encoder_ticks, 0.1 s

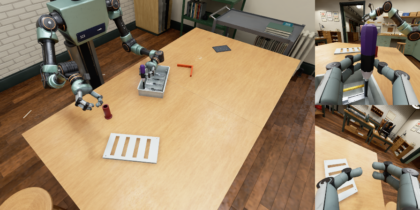R joints 27 29 105 15 -63 74, 701 -400 305, 92 -14 -36, 6 -87 49, 20, tips 0 -19 129, 12 18 131, -12 18 131. L joints 11 8 85 94 -78 7, 531 66 133, 22 -97 -4, -98 -22 -1, 24, tips 0 21 145, 12 -21 146, -12 -20 146. Torso joints 652. Base. Camera 1257 -629 877, -45 52 -72, 76 65 -1
2360,2376,3242,2221,1326,2888,20,0,-19,129,12,18,131,-12,18,131,2177,2145,3019,3123,1155,2126,24,0,21,145,12,-21,146,-12,-20,146,652,0,0,2048

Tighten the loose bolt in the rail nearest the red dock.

2360,2376,3243,2221,1325,2889,19,0,-18,129,12,17,131,-12,17,131,2160,2145,3044,3118,1178,2137,9,0,-3,134,12,-3,140,-12,-2,139,652,0,0,2048
